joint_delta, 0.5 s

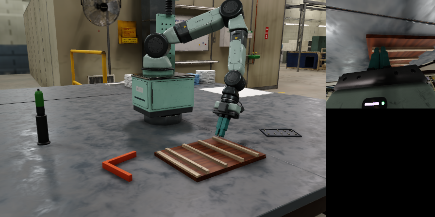R joints -51 63 -33 117 9 11 94, 403 30 41, 16 -44 -88, 94 34 0, 6. Camera 1164 -663 371, -85 48 -22, 50 87 0

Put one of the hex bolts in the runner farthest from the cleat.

R502507503496502497501494
